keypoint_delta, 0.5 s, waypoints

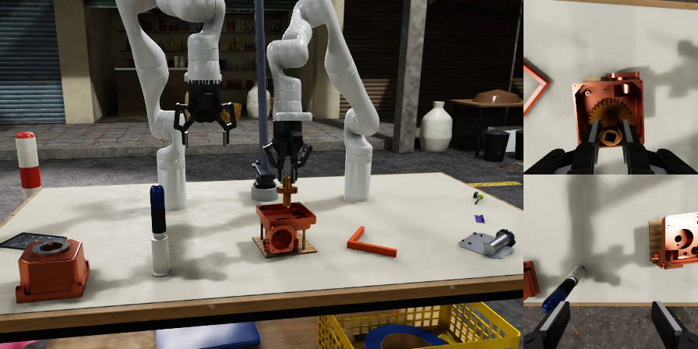R -134 206 1091, 0 100 0, 99 0 16, 85. L 69 306 1170, 1 99 -13, -98 -2 -21, 23. Camera 513, 0 25 97, 100 0 0

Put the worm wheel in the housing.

R500500500 L496522497517503525489500539
